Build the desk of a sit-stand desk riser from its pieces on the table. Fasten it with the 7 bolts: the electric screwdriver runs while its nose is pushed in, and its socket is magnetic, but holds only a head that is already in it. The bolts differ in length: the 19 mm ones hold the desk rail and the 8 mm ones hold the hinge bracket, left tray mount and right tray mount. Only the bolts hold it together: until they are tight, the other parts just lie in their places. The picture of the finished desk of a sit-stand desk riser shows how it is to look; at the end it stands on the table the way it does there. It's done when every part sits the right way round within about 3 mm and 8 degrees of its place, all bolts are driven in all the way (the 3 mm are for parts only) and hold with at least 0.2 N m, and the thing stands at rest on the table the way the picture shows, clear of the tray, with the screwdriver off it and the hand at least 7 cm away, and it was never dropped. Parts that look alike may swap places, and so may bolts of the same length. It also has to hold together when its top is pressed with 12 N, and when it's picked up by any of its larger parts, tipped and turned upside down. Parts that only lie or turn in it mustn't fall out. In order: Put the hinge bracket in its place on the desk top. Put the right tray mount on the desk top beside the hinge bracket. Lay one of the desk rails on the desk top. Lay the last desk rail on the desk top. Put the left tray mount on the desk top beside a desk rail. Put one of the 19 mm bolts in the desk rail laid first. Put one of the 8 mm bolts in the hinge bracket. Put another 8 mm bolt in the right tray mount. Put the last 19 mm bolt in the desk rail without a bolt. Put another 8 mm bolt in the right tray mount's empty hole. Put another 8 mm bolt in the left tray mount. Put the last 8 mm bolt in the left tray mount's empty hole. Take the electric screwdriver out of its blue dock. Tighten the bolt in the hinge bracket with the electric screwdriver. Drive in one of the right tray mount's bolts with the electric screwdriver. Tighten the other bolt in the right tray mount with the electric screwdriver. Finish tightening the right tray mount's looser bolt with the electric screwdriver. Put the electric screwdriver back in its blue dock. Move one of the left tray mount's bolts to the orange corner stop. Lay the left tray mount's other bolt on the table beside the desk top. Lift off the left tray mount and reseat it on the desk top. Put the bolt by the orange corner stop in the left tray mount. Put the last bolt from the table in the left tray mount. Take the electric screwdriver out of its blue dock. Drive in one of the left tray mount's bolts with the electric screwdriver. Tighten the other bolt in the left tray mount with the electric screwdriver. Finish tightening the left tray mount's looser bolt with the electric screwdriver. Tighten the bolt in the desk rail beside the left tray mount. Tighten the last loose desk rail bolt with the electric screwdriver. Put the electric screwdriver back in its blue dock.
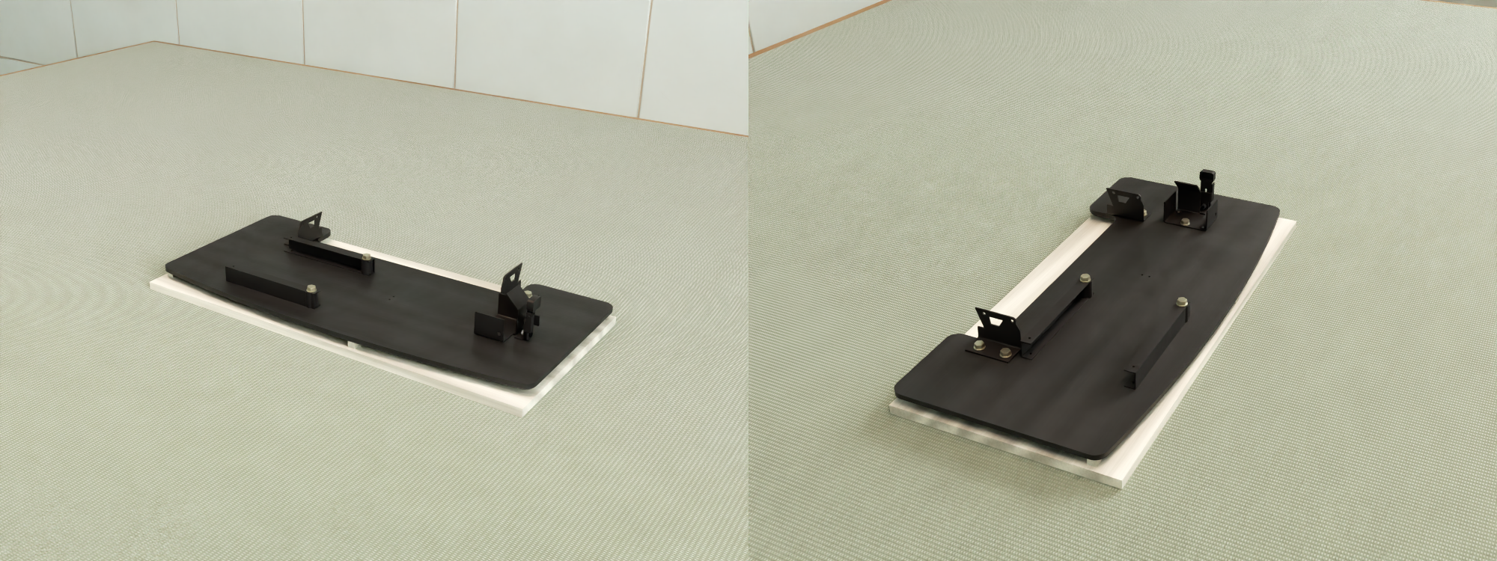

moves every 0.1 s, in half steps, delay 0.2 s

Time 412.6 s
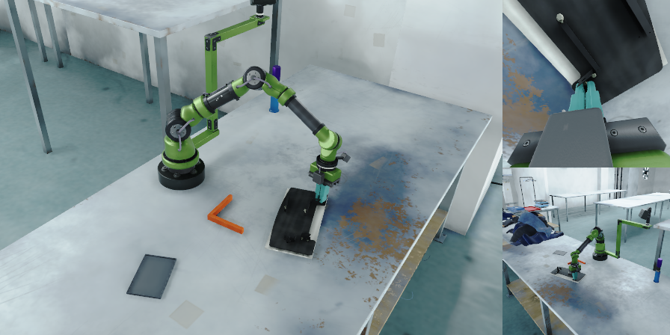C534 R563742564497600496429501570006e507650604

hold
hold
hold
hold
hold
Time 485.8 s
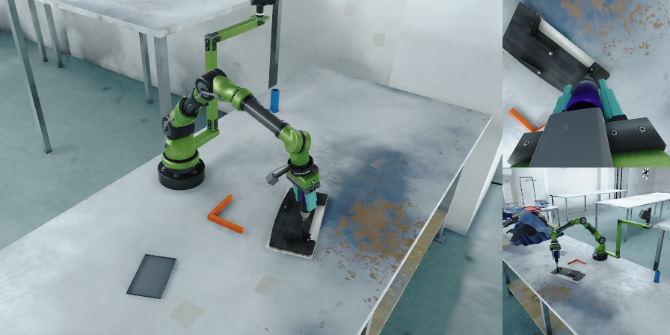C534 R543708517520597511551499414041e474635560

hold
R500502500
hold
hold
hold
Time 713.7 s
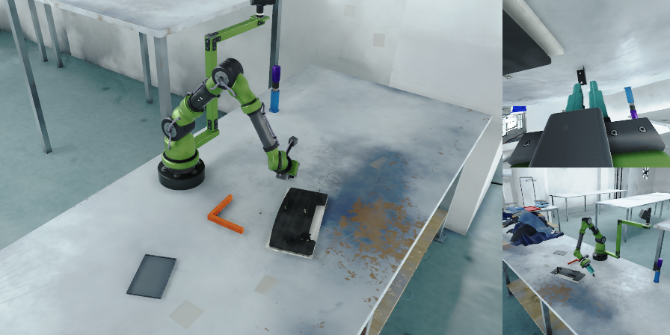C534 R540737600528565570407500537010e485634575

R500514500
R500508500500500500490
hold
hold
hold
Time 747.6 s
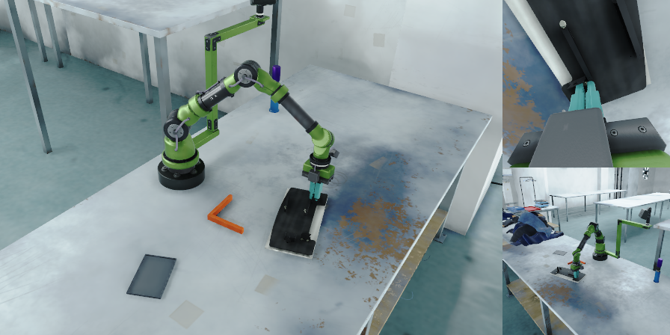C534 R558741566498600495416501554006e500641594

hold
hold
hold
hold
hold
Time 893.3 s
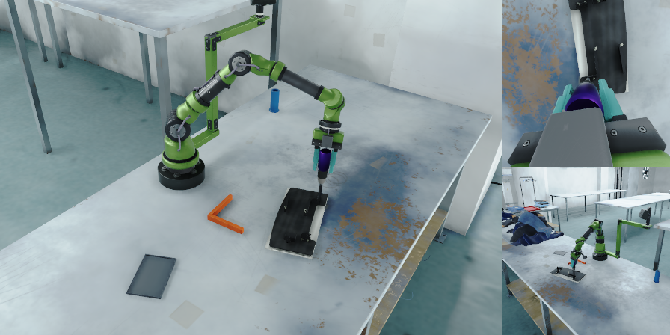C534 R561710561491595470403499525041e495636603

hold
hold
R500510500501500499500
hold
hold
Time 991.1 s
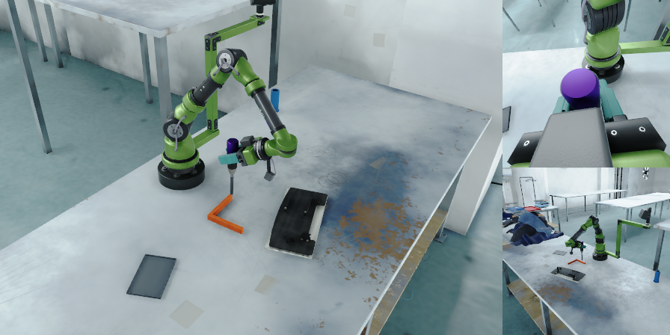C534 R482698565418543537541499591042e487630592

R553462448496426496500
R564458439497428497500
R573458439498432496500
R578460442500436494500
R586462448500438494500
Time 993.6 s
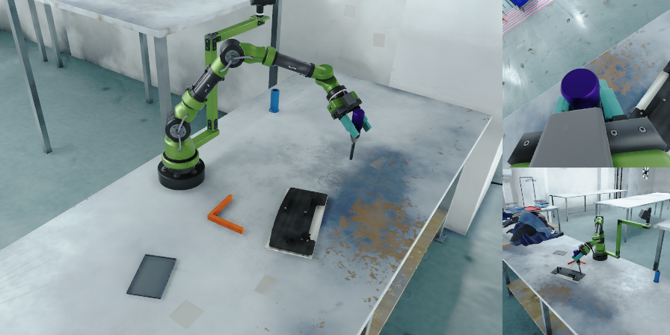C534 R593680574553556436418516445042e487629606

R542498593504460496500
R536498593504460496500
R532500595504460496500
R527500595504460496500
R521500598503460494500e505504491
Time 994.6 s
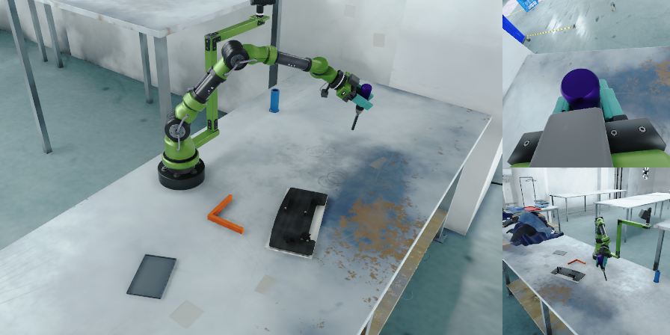C534 R610679628585552496481524405042e489631606

R484496603501460496500
R479498600501460496500
R470502597501460496500
R464500592501462496500
R458498592501462496500
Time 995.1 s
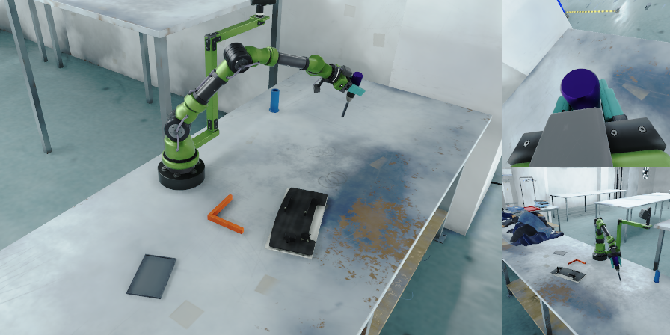C534 R606679656583548529519525405042e491632604

R456498592501460496500
R451500588503460494500
R444500584501460493500
R438500582500460494500
R435500576500458494500
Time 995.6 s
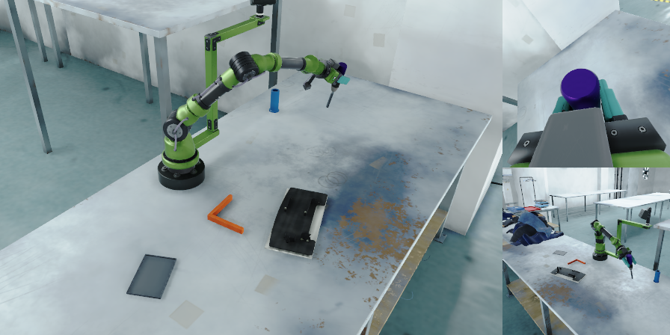C534 R593679681569544558553524419042e496637598

R431500572501458493500
R425498570500460492500e539558479
R419496567500458492500
R418496560500458492500
R415496557500458492500
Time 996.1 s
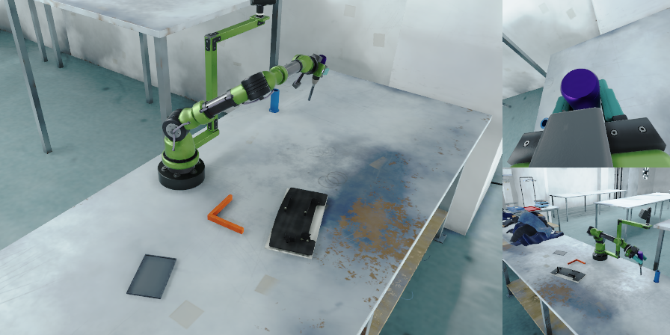C534 R574679702545540580582518445042e506650591

R410496556498456490500
R410496553498456490500
R413498553497456489500
R416500556497456489500
R419500561497458489500
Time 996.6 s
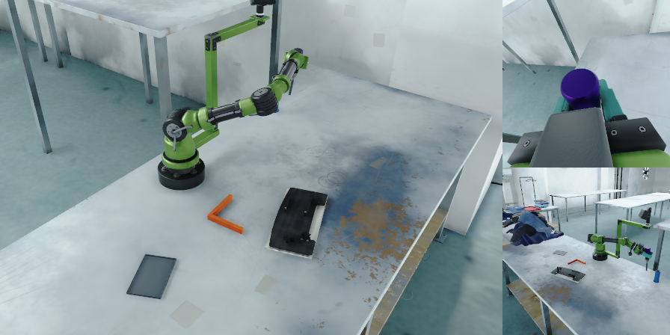C534 R550678717512539591598509483042e513664592

R432498568497462489500
R451496577498468490500
R473502576498478493500
R494510563500490494500
R504514539
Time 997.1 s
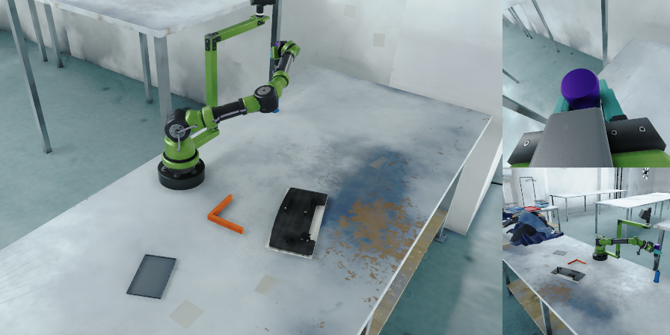C534 R532678736484542589598500518042e516671611

R504510517
R503506503500500500500
R501502499
hold
hold
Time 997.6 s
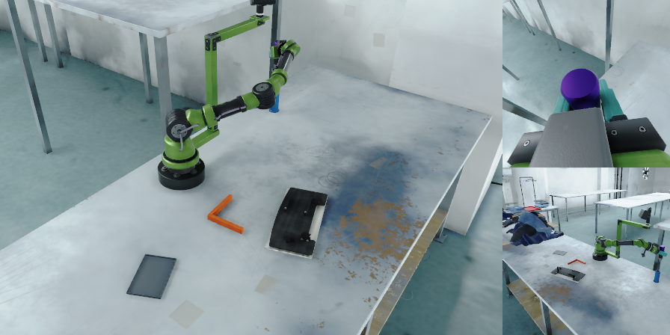C534 R533681744482542589598498521042e514673622

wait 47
R500504500
R500512500497500500500
R499524499496500499500
R497534500494500497500
R499542501494500500500
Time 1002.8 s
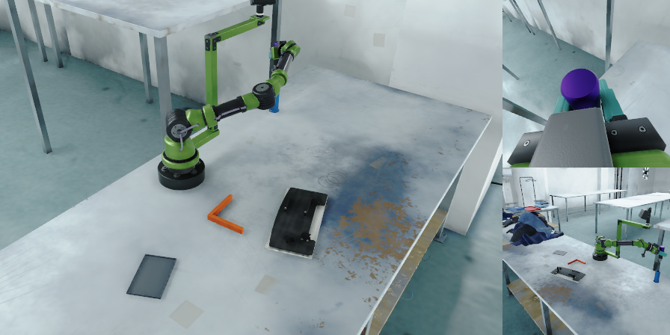C534 R533683744482543588598498521042e515673622

R499546501497500500500
R500550500
R501552499
R501552499
R500550500
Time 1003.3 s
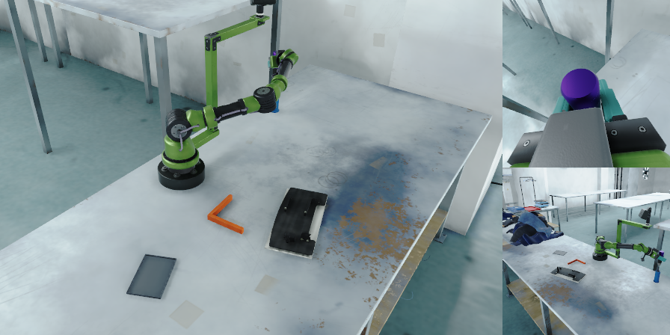C534 R532695744482546587598498521042e516678621

R500544500
R500538500
R501524499
R500514500
R500506500
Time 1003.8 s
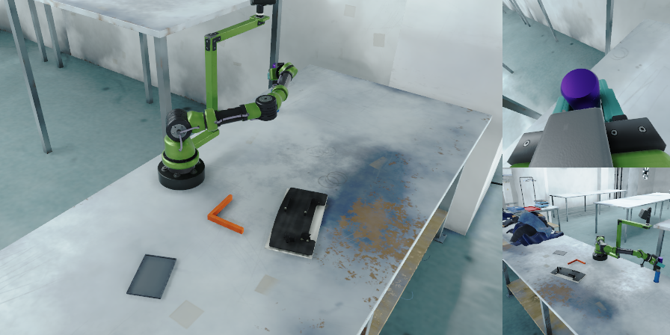C534 R532708744482546587598498521042e517684620

hold
hold
hold
Re494458503
hold
R501502499497500500524
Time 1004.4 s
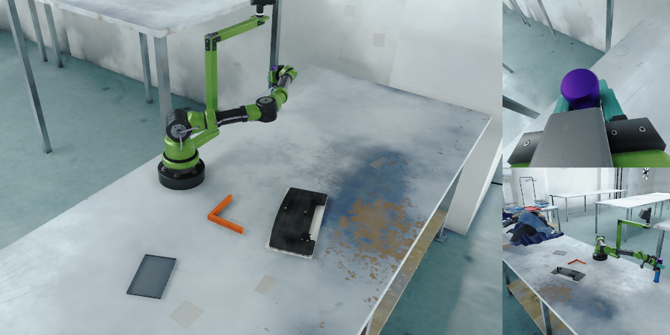C534 R532709744482546587598498521042e517685620

hold
R501502499
hold
hold
hold
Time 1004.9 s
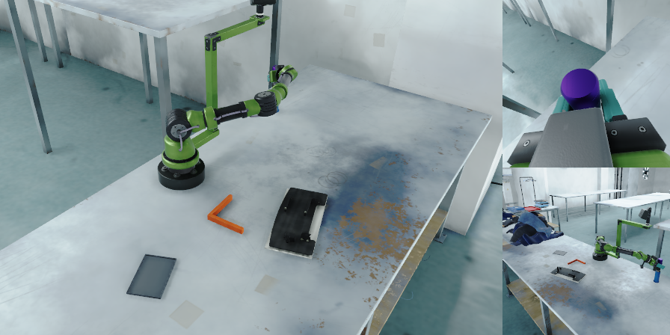C534 R532710744482546587598499521047e516680621

hold
hold
R499498499
R500496494
R504492484
R507484471
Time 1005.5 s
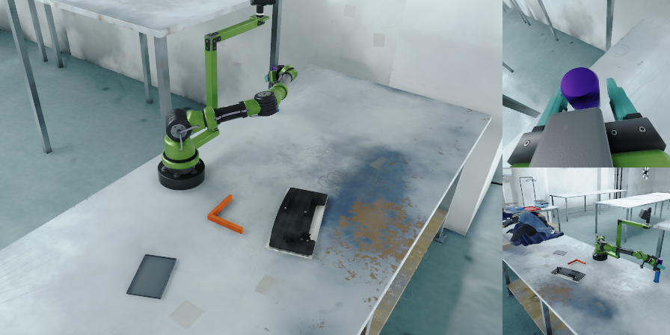C534 R532710743482547587598499521066e516680621

R510478457
R512472446
R512470446
R509472451
R507480463500500500500
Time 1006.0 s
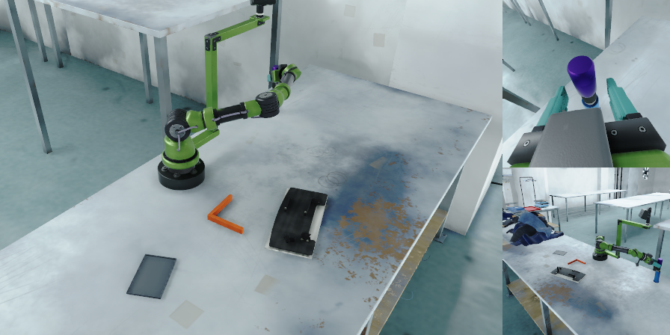C534 R535704733482547587598499521066e517676611

R505488477
R502494489
hold
hold
hold
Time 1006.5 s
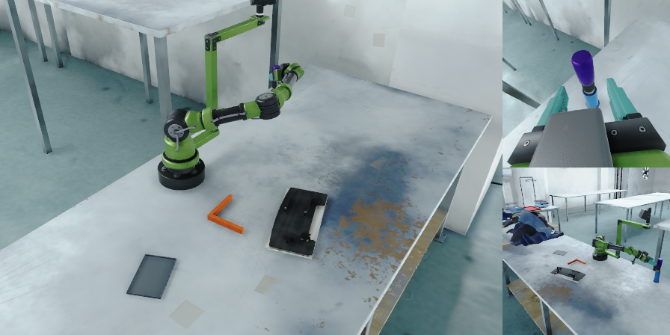C534 R536700725482546587598499521066e517674603

hold
Re489460506
hold
hold
hold
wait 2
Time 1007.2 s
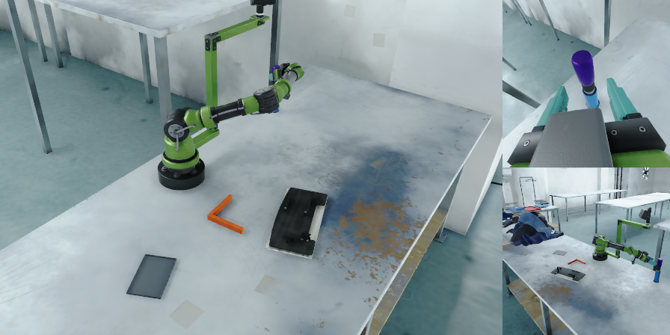C534 R536700725482547587598499521066e516668604

hold
hold
hold
hold
hold
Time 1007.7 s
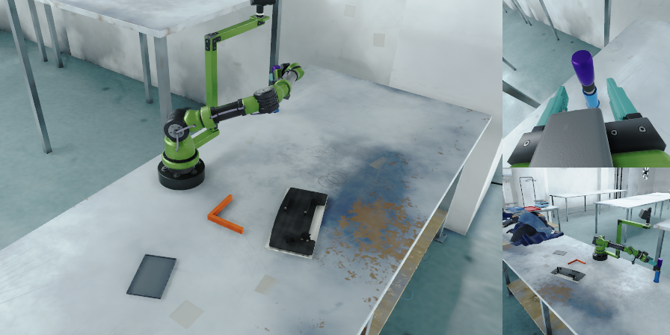C534 R536700725482547587598499521066e516669604

hold
hold
hold
hold
hold
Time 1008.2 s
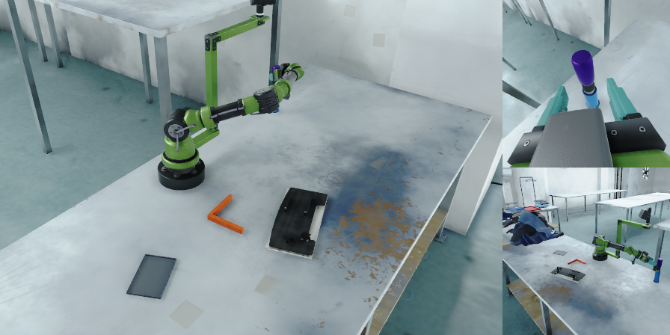C534 R536700725482547587598499521066e516669604

done
